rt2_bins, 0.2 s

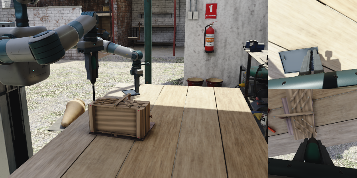R 478 -113 1051, 0 0 -100, -34 -94 0, 32. L 531 585 788, 0 0 -100, 57 -82 0, 7. Base. Camera 962 -1292 1329, -23 94 -26, 97 23 -2

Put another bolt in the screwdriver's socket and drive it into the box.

0 128 128 125 128 128 128 210 128 128 128 128 128 128 238 128 128 128
